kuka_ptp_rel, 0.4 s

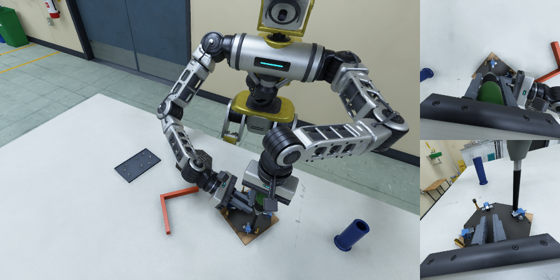R joints 40 25 -58 81 -73 47 -71, 465 43 39, 5 92 -39, 100 -5 1, 13. L joints 86 17 -80 72 -97 97 44, 527 67 161, 2 -1 -100, -17 -98 0, 36. Torso joints 358. Base. Camera 856 24 658, -70 -21 -68, -32 95 4

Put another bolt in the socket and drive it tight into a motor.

L: PTP_REL {A1 -0.21, A2 -0.05, A3 -0.13, A4 -0.01, A5 -0.12, A6 -0.23, A7 0.04}
L: GRIP(26.5)
